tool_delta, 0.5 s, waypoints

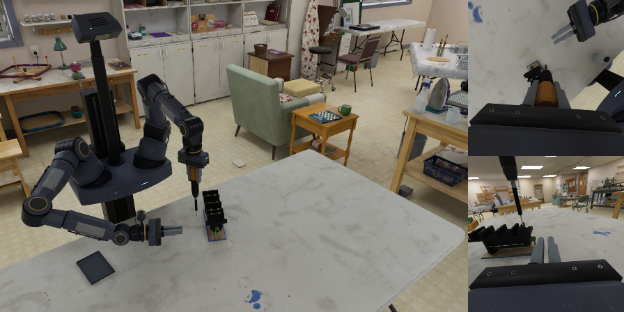R -210 954 1066, 98 6 19, 19 1 -98, 7. L -147 754 1139, 0 100 1, -91 0 42, 28. Base. Camera 1081, 1 50 87, 100 -1 0

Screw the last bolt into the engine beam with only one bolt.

R499499481500500500501 L369520493500500562472
